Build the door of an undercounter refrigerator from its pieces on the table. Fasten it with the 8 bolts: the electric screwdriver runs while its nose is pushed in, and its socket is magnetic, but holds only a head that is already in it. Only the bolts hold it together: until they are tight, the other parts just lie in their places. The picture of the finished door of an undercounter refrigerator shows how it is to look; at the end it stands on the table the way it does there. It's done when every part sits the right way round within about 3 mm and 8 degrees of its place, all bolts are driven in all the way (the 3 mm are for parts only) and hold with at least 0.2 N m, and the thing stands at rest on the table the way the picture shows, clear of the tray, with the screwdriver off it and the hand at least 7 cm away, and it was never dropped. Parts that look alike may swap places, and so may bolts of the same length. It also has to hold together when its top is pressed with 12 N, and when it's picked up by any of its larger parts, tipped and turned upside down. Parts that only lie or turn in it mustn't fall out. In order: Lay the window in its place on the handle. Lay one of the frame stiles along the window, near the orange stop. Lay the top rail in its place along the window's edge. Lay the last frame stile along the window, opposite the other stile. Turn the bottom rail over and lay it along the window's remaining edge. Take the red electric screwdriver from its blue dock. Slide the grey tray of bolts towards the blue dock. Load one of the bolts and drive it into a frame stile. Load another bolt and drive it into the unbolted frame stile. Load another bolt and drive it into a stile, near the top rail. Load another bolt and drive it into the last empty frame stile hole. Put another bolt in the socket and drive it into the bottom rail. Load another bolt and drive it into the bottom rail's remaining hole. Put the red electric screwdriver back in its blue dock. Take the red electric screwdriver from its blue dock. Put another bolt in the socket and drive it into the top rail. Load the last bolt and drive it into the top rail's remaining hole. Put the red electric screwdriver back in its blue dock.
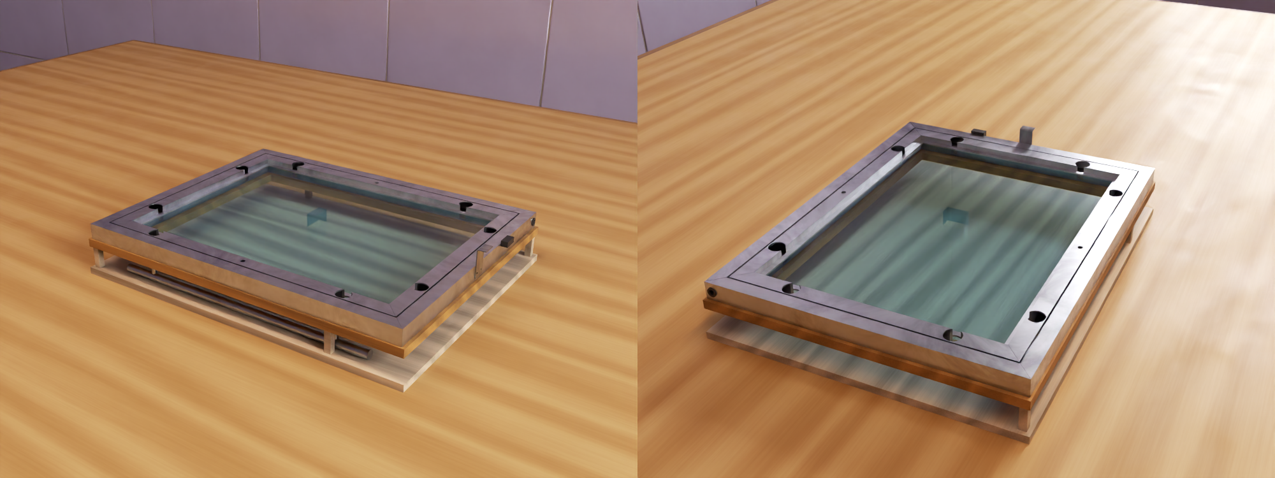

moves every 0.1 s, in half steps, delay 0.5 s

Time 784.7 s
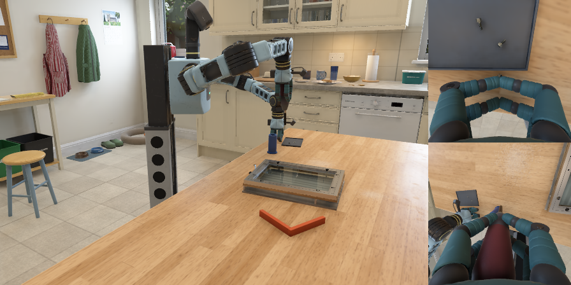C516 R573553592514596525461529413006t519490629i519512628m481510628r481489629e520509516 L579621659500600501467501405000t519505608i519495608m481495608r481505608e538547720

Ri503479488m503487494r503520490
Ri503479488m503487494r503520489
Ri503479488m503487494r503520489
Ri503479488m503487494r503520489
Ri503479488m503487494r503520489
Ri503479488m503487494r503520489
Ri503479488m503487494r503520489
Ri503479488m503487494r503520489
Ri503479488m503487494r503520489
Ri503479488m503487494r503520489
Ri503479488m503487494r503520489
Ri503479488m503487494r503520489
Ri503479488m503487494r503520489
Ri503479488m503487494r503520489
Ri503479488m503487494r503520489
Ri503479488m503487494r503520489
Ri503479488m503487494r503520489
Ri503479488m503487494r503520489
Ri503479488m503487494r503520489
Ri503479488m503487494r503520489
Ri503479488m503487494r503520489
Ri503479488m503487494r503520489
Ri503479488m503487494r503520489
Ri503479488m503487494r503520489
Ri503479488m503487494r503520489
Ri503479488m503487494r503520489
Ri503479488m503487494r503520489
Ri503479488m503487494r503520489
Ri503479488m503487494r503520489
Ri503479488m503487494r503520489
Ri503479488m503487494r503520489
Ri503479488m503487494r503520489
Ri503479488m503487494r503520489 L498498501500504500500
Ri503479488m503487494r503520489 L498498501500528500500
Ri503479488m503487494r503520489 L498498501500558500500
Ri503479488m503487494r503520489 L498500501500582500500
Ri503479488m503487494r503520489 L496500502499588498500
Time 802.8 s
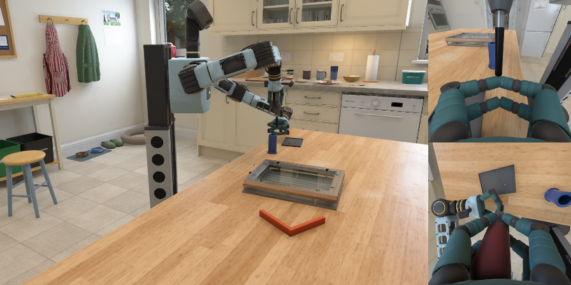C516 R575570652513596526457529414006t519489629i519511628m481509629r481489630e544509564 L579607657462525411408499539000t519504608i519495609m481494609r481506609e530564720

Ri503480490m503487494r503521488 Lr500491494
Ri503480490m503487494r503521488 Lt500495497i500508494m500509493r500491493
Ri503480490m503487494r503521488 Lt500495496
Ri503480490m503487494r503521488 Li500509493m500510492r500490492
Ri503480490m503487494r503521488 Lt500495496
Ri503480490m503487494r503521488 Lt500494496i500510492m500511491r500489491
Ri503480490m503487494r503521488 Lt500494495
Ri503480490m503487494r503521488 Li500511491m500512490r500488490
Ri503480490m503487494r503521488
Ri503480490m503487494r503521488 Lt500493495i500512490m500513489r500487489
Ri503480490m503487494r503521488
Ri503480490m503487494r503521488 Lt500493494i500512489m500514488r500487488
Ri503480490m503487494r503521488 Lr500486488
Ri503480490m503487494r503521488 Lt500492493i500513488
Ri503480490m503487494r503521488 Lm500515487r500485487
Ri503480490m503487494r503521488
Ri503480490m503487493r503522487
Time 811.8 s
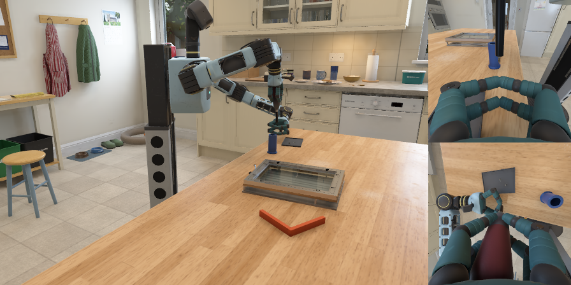C516 R575563650513596526461529413006t519489629i519512628m481510628r481489629e543506562 L579607657462525411408499539000t519504609i519495609m481494610r481506610e530564720

Ri502481490m503487494r502522487
Ri502481490m503487494r502522487
Ri502481490m503487494r502522487
Ri502481490m503487494r502522487
Ri502481490m503487494r502522487
Ri502481490m503487494r502522487
Ri502481490m503487494r502522487
Ri502481490m503487494r502522487
Ri502481490m503487494r502522487 Lt500500499i500501498m500502498r500498498
Ri502481490m503487494r502522487 Lt500504500i500497499m500498499r500502499
Ri502481490m503487494r502522487 Lt500507500i500494500m500495499r500505499
Ri502481490m503487494r502522487 Lt500507501i500494501m500494500r500505500
Ri502481490m503487494r502522487 Li500495501r500504500
Ri502481490m503487493r502522486 Li500497500
Ri502481490m503487493r502522486 Lm500499500
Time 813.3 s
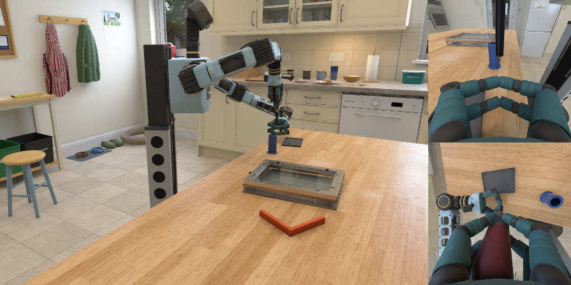C516 R575563650513596526461529413006t519489629i519512628m481510628r481489629e543506562 L579607657462525411408499539000t519505609i519495609m481494610r481506610e530564720

Ri502481490m503487494r502522487
Ri502481490m503487494r502522487
Ri502481490m503487494r502522487
Ri502481490m503487494r502522487
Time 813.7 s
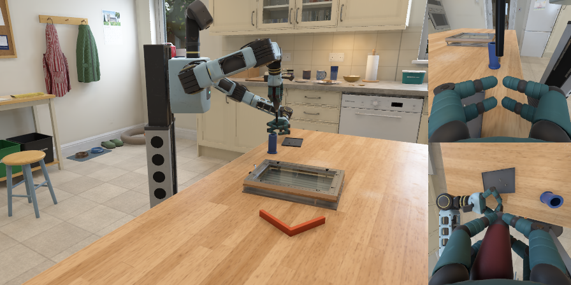C516 R575563650513596526461529413006t519489629i519512628m481510628r481489629e543506562 L579607657462525411408499539007t519512609i519489609m481488609r481511609e530564720

Ri502481490m503487494r502522487
Ri502481490m503487494r502522487
Ri502481490m503487494r502522487
Ri502481490m503487494r502522487
Ri502481490m503487494r502522487
Ri502481490m503487494r502522487
Ri502481490m503487494r502522487
R496492497i502481490m503487494r502522487
R497486495500502500500i502481490m503487494r502522487 L498496501
R499486480500506500500i502481490m503487494r502522487 L504488513503498501500
R500492460498514501500i502481490m503487494r502522487 L513482527509494505500
R502502432497522504500i502481490m503487494r502522487 L522484527529484515500
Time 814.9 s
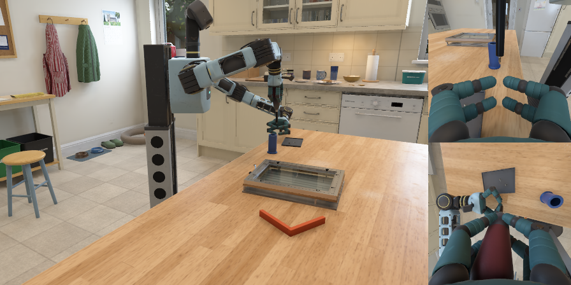C516 R575563650513596526461529413006t519489629i519512628m481510628r481489629e543506562 L579607657462525411408499539008t519512609i519488609m481488609r481512609e530564720

R503508407495530504500i502481490m503487494r502522487 L524492517553472527500
R504514389494536505500i502481490m503487494r502522487 L525500501576458541500
R501516379494540505500i502481490m503487494r502522487e475490421 L524506490591446549500
R497516377492542506500i502481490m503487494r502522487 L526510485597434548500
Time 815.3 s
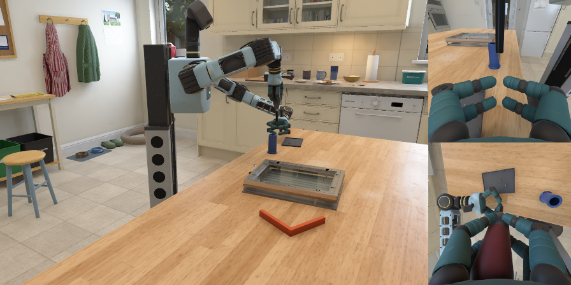C516 R575562649513596526460529413006t519489629i519512628m481510628r481489629e543506562 L580606658462525411408499539008t519512609i519488609m481488609r481512609e530563720

R494516374492542506500i502481490m503487494r502522487 L527512482598426546500e526430503
R485516374493540508500i502481490m502487494r502522487 L529512481593416539500
R479516375493540508500i502481490m502487494r502522487 L529512481589408532500
R471514376495538507500i502481490m502487494r502522487 L529512481586402520500
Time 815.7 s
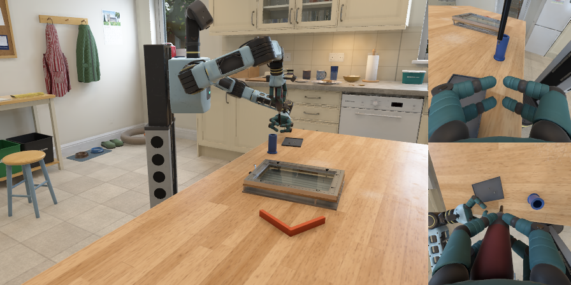C516 R576563636515596521446526420006t519489629i519512628m481510628r481489629e541505551 L584605662469543415405478523008t519512609i519488609m481488609r481512609e529558725

R464514377495536507500i502481490m502487494r502522487 L527514482584400512500
R455514377495534507500i502481490m502487494r502522487 L525514483576404505500
R450512380495532507500i502481490m502487494r502522487 L522514485568414502500e553468412
R443514383495532507500i502481490m502487494r502522487e420524423 L515520490549438500500
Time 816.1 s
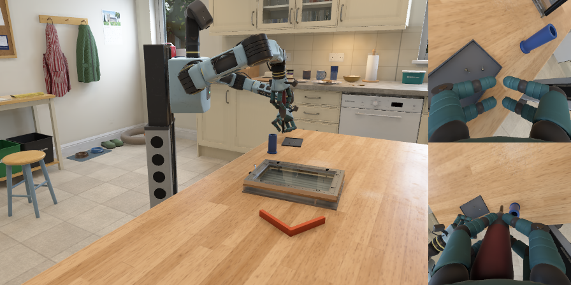C516 R576567614516598514427522435006t519490629i519512628m481510628r481489629e535503536 L589609660482578441418454465008t519512609i519488609m481488609r481512609e532547727

R441514389496530506500i502481490m502487494r502522487 L508526494530462498500
R437514390497530508500i502481490m502487494r502522487 L502524499
R437512393497530508500i502481490m502487494r502522487
R437510393495528509500i502481490m502487494r502522487
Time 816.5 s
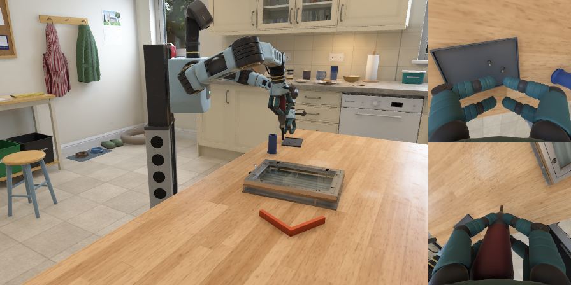C516 R571569593515598508414518452006t519490629i519512628m481510628r481489629e525506521 L594612658495598479460479411008t519512609i519488609m481488609r481512609e540539719

R438510397495528509500i502481490m502487494r502522487 L498500501500500500500
R447508410495524507500i502481490m502487494r502522487
R458504427496520506500i502481490m502487494r502522487
R472502451497514504500i502481490m502487494r502522487
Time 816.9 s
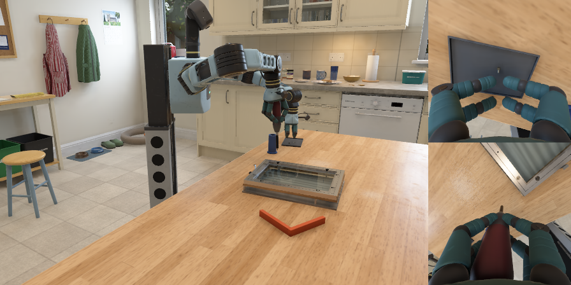C516 R561572573513599504406514468006t519490629i519512628m481509628r481489629e510512508 L596615657498600500487500401008t519512609i519488609m481488609r481512609e545537709

R485498469497508504500i502481490m502487494r502522487
Ri502481490m502487494r502522487
Ri502481490m502487494r502522487
Ri502481490m502487494r502522487
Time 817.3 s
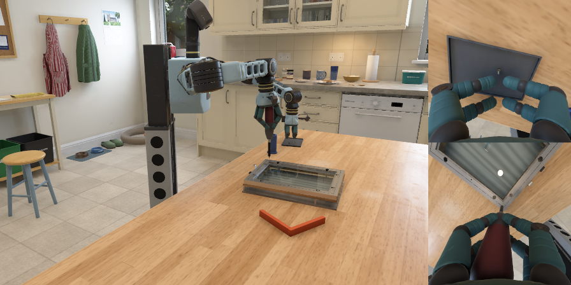C516 R551574555510599501402510484006t519490629i519512628m481509628r481489629e492523499 L596616657499600501488501401008t519512609i519488609m481488609r481512609e546537708

Ri502481490m502487494r502522487
Ri502481490m502487494r502522487 L496498502
Ri502481490m502487494r502522487
Ri502481490m502487494r502522487
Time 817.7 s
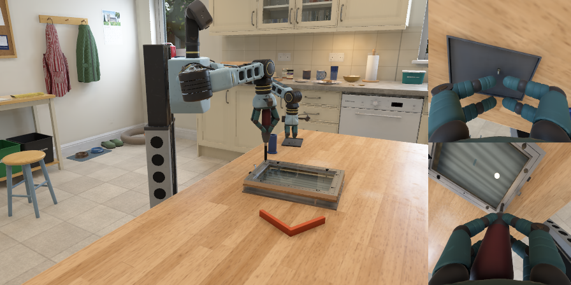C516 R548575548508600500401508490006t519490629i519512628m481509628r481489629e485528498 L596616657499600501488501401008t519512609i519488609m481488609r481512609e546537708

Ri502481490m502487494r502522487
Ri502481490m502487494r502522487
Ri502481490m502487494r502522487
Ri502481490m502487494r502522487
Ri502481490m502487494r502522487
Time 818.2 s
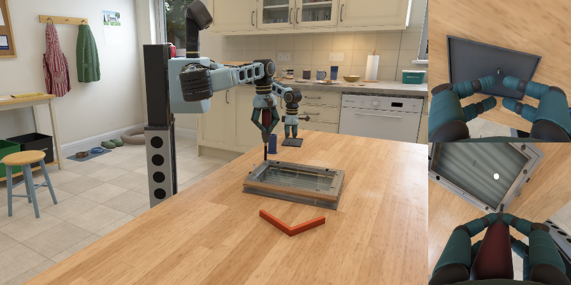C516 R548575548508600500401508490006t519490629i519512628m481509628r481489629e486527498 L596616657499600501488501401008t519512609i519488609m481488609r481512609e546537708

Ri502481490m502487494r502522487
Ri502481490m502487494r502522487
Ri502481490m502487494r502522487
Ri502481490m502487494r502522487
Ri502481490m502487494r502522487
Ri502481490m502487494r502522487
Ri502480490m502487494r502522487
Ri502480490m502487494r502522487
Ri502481490m502487494r502522487
Ri502480490m502487494r502522487
Ri502480490m502487494r502522487
Ri502480490m502487494r502522487
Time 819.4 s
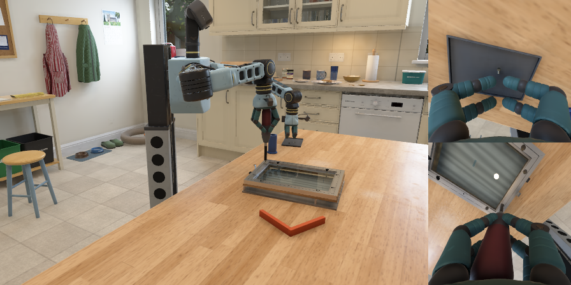C516 R548575548508600500401508489006t519490629i519512628m481509628r481489629e486527498 L596616657498600501488501401008t519512609i519488609m481488609r481512609e546537708

Ri502480490m502487494r502522487
Ri502480490m502487494r502522487
Ri502480490m502487494r502522487
Ri502480490m502487494r502522487
Ri502480490m502487494r502522487
Ri502480490m502487494r502522487
R496498502i502480490m502487494r502522487
R496504502i502480490m502487494r502522487
R495510504i502480490m502487494r502522487
R497514504i502480490m502488494r502522487
R497514504i502480490m502488494r502522487
R498510501i502480490m502487494r502522487
R496506502i502480490m502487494r502522487
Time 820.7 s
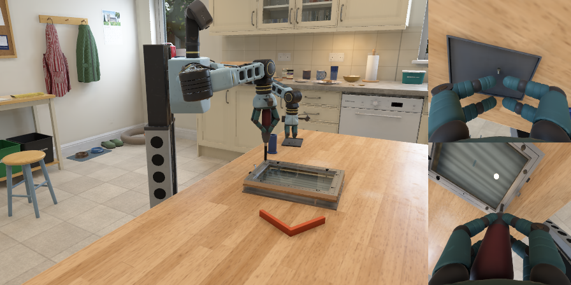C516 R548575548508600500401508489006t519490629i519512628m481509628r481489629e486527498 L596616657498600501488501401008t519512609i519488609m481488609r481512609e546537708

R496504502i502480490m502487494r502522487
R496504502i502480490m502488494r502522487
R498504501i502480490m502488494r502522487
R498506501i502480490m502488494r502521487
